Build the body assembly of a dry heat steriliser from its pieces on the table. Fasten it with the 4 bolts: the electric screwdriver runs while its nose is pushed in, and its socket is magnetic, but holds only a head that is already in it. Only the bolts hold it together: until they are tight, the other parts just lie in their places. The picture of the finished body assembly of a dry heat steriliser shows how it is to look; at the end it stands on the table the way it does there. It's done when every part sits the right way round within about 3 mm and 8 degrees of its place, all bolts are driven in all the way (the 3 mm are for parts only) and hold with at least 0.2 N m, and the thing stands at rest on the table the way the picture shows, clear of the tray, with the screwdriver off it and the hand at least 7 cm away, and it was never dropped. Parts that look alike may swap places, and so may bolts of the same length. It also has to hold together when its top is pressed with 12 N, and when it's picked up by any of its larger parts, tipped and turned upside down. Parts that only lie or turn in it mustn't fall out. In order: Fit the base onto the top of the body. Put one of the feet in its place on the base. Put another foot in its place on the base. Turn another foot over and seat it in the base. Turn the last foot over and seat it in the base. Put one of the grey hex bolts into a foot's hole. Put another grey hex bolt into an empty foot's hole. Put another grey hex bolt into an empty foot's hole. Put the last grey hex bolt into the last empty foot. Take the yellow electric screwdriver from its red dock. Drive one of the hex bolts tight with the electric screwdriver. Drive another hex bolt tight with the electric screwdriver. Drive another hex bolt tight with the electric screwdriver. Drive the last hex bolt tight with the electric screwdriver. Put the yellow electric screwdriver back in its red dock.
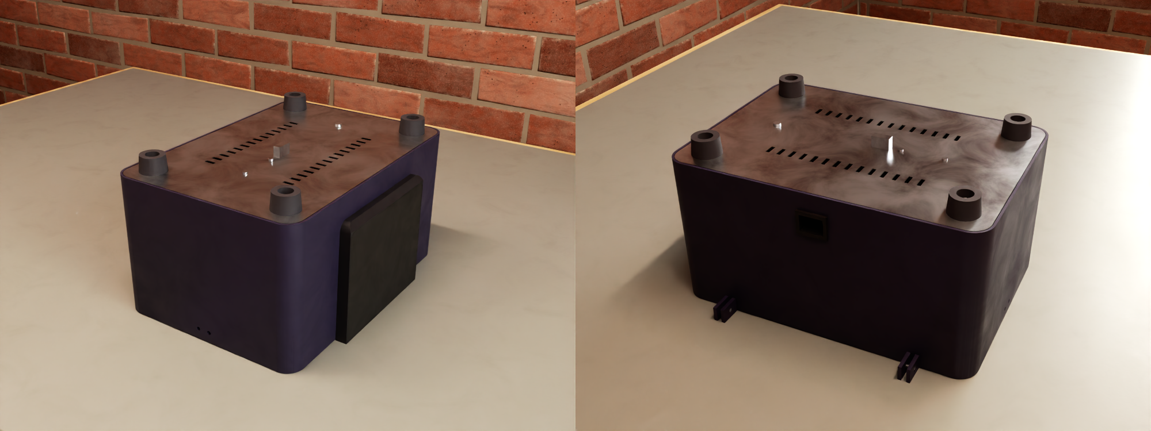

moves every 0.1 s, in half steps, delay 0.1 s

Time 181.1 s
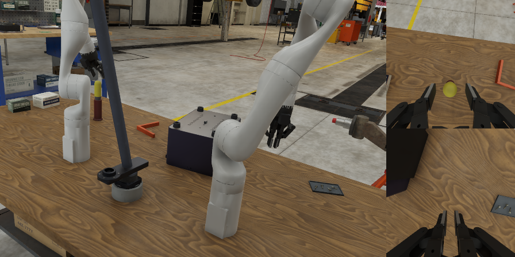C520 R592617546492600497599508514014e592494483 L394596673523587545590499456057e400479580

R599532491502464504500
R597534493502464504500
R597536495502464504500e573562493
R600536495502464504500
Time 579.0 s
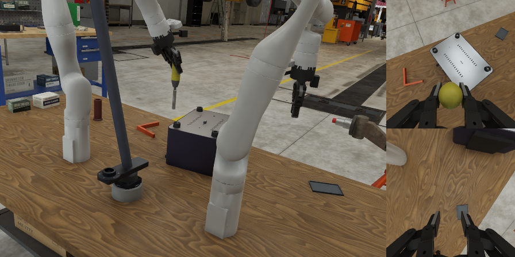C520 R589578529500600500527500596041e558479460 L489561585544586525551499414034e378480546

R404518536501528501500 L431492575
R404518536501528501500e460494524 L438492573
R409516534501526501500e463494526 L442496569
R414516534501524501500e474496523 L446496564
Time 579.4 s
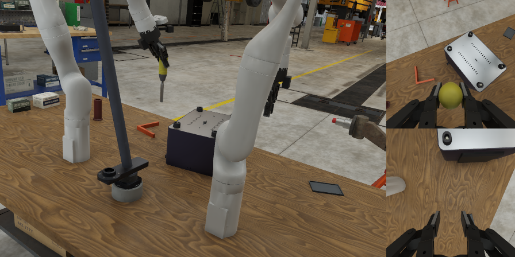C520 R569582537500600500546500589041e550477464 L475560601544586525551499414034e372482542

R420516533501524501500e487498523 L451496558
R425514533500522500500e496500526 L462496549
R425512533500522500500 L470498540
R425512530501522501500e499502528 L478500528
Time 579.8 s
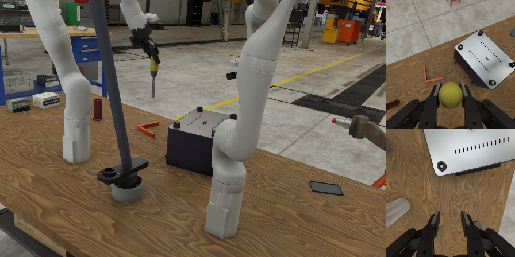C520 R553585544500600500561500580041e550477470 L467559611544586525551499414034e371483542

R422512530501522501500e489502530 L484500521
R421512529503524500500 L492498512
R418512529501524499500e489502536 L496498507
R418512526500524500500e483504541 L499498501
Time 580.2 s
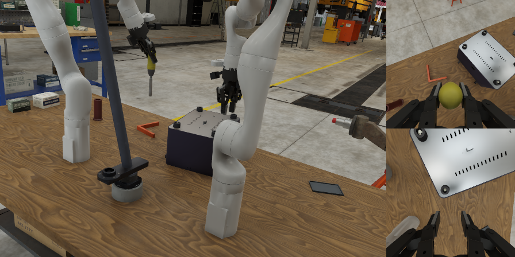C520 R537588550500600500573500568041e548478478 L465559614543586525551499414034e371483542

R415516529501524501500e479504545
R411518531501524501500e472506547
R409518534500526500500e464508553
R407518535500526500500e457510555
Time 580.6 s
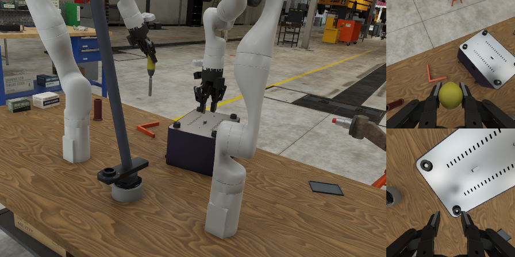C520 R519591557500600500585500553041e543479489 L465559614543587525552499414034e371483542

R407520535503526500500
R410520532503526500500
R424524529500522500500
R442530523500516500500
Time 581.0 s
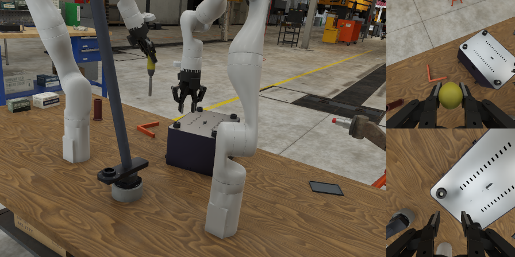C520 R501596564500600500593500536041e535483501 L465559614543587525552499414034e371483542

R463534515501510501500
R478532507501504501500
R493526502
R500518500
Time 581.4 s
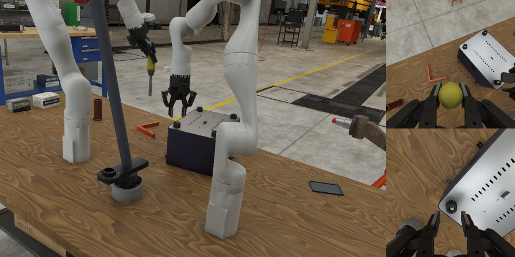C520 R496603566500600500595500532041e532485507 L465559614543586525552499414034e371483542

hold
R501504501
hold
R500500500
hold
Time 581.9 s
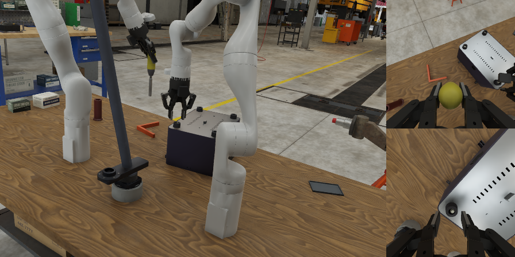C520 R496604567500600500595500532041e532486508 L465559614543586525551499414034e371483542

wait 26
R501504499
R501508499
R503514500
R501518501
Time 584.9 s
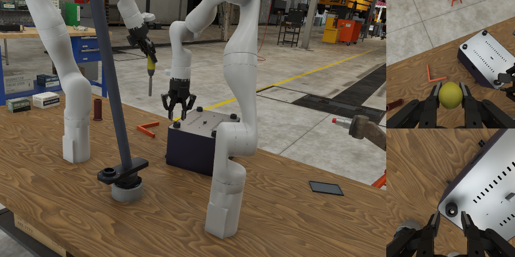C520 R496605566500600500595500532041e532486508 L465559614543586525552499414034e371483542

R500520500
R499518499
R500512497
R500506500
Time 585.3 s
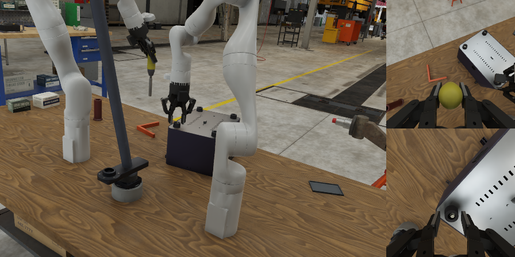C520 R496609566500600500595500532041e532487510 L465559614543586525552499414034e371483542

hold
hold
R500500500500502500474
hold
hold
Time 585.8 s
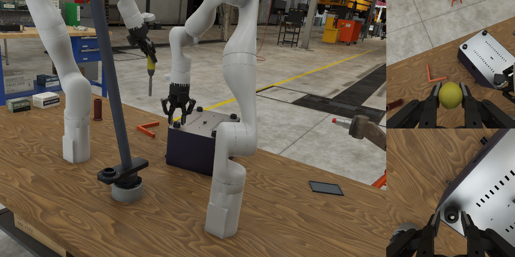C520 R496609566500600500595500531041e532487510 L465559614543586525552499414034e371483542

hold
hold
hold
hold
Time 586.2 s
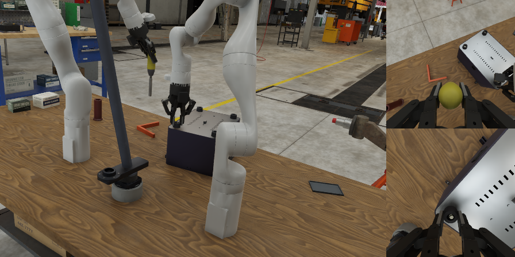C520 R496609566500600500595500531026e532487510 L465559614543586525552499414034e371483542

hold
hold
hold
hold
hold
hold
hold
hold
hold
hold
hold
hold
hold
hold
hold
hold
hold
hold
hold
hold
hold
hold
hold
hold
hold
hold
hold
hold
hold
hold
hold
hold
hold
R497498500
hold
R499496499
hold
hold
R496496499
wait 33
R496494499501498501500
R496496499501492501500
R496496499500486500500
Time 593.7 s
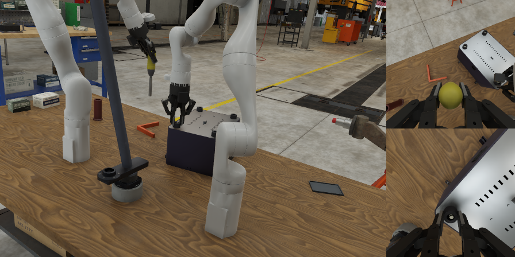C520 R496609566500600501595500532026e532486509 L465559614543586525551499414034e371483542

R496496499500478500500
R496496499499472501500
R494496500499468501500
R494496500500466500500
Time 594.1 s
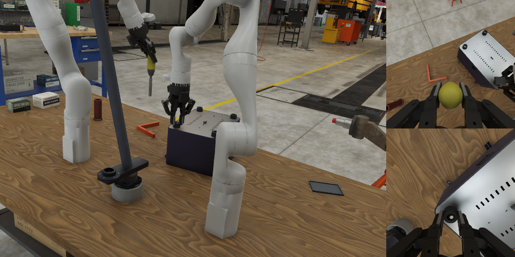C520 R496609566500600500588500547026e533487510 L465559614543586525552499414034e371483542

R494496500501466501500
R496496499500470503500
R496496499499478501500
R496496499500486500500
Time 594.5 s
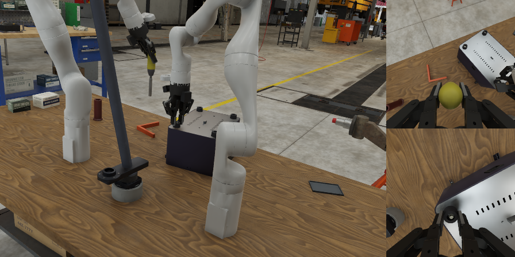C520 R496609566500600500576500565026e535487511 L465559614543586525552499414034e371483542

R496496499500492500500
hold
hold
hold
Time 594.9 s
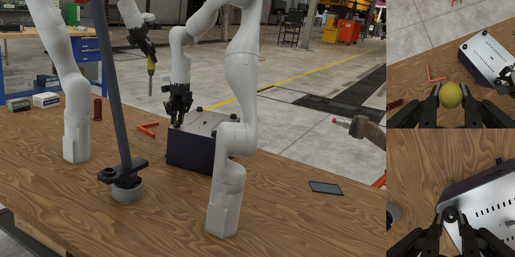C520 R496609566500600500573500568026e535487511 L465559614543586525552499414034e371483542

hold
hold
hold
hold
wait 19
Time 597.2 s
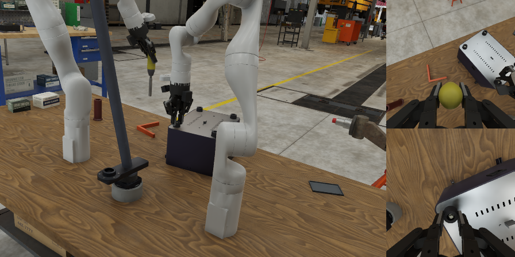C520 R496608566500600500573500568026e535487511 L465559614543586525551499414034e371483542

hold
hold
hold
hold
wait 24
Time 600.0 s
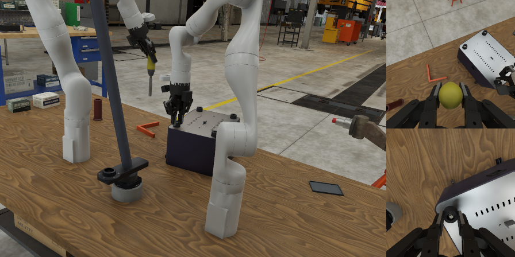C520 R496608566500600500573500568026e535487511 L465559614543586525551499414034e371483542

hold
hold
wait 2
R497498500501500499500
R496498499503500497500
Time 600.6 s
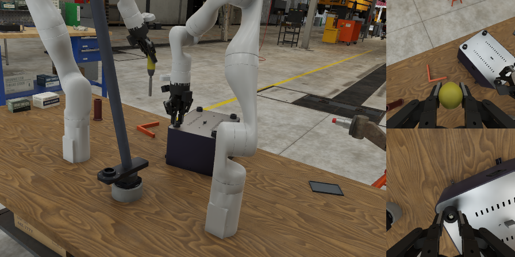C520 R496608566501600500573499568026e535487511 L465559614543586525552499414034e371483542

R496498499502500494500
R496498499502498494500
R496498499502498494500
R500500500502500494500
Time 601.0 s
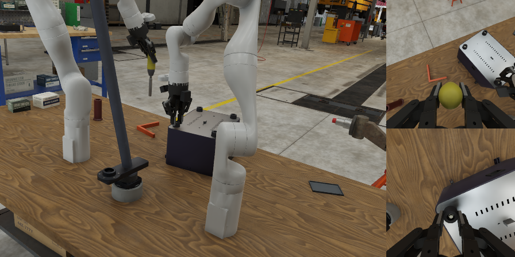C520 R495608566504600502573496569026e533487511 L465559614543586525552499414034e371483542

R500500500501500496500
R500500500502500494500
R500502500502500494500
R499502499501500496500
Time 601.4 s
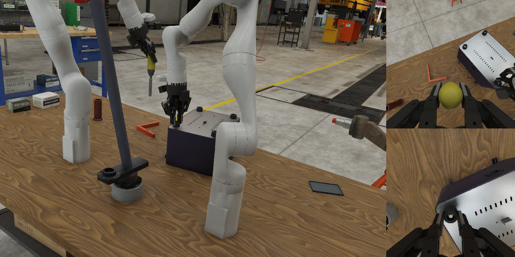C520 R495608566508600503573492568026e531487511 L465559614543587525552499414034e371483542

R500500500501500496500
hold
R500500500500500497500
R500500500
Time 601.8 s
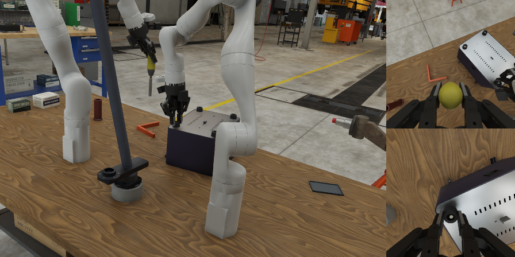C520 R495608566511599504572490568026e529487511 L465559614543586525552499414034e371483542

hold
hold
hold
hold
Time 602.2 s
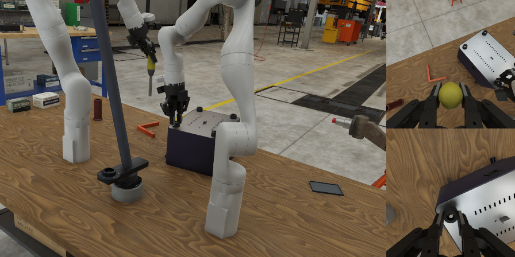C520 R495608566511599504572489568026e529487511 L465559614543586525552499414034e371483542

hold
hold
hold
hold
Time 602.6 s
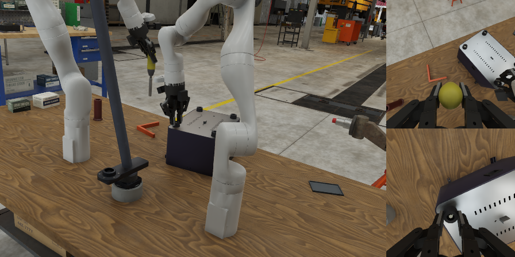C520 R495608566511599504572489568026e529487511 L465559614543586525552499414034e371483542

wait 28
R501500499500500503500
R503498500498500506500
R503498500498500509500
R500500503498500509500
R501502501496500510500
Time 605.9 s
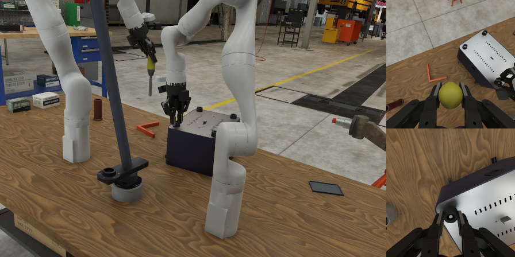C520 R496608566507600503573493568026e532487510 L465559614543586525552499414034e371483542

R501502501496500510500
R501502501498500509500
R500502500498500506500
R500502500
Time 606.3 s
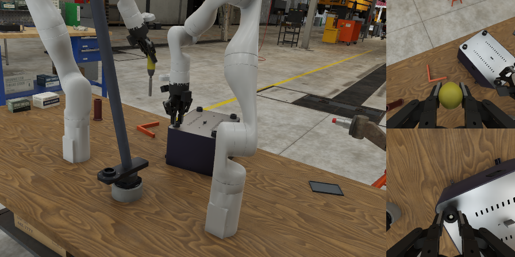C520 R496608566501600501573499569026e535487511 L465559614543586525552499414034e371483542

hold
hold
hold
hold
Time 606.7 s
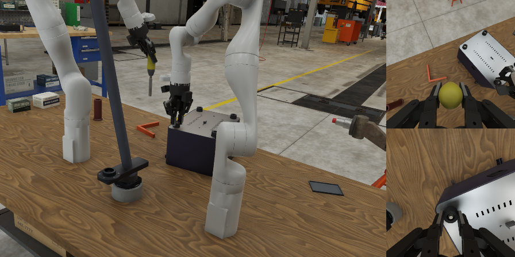C520 R496609566500600500573500569026e535487511 L465559614543586525552499414034e371483542

hold
hold
hold
hold
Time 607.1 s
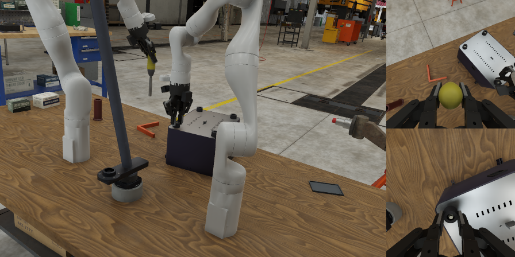C520 R496609566500600500573500569026e535487511 L465559614543586525552499414034e371483542

hold
hold
hold
hold
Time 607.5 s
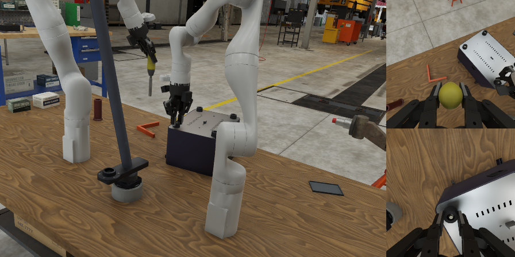C520 R496609566500600500573500569026e535487511 L465559614543586525552499414034e371483542

hold
hold
hold
hold
